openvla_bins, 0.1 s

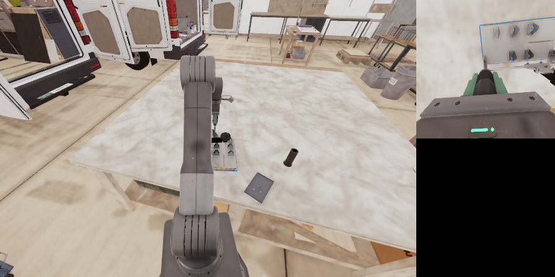R 43 -114 968, 1 73 69, -5 69 -73, 32. Base. Camera 736, 0 -73 -68

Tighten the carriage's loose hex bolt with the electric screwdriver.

128 128 128 128 128 128 0 128 128 128
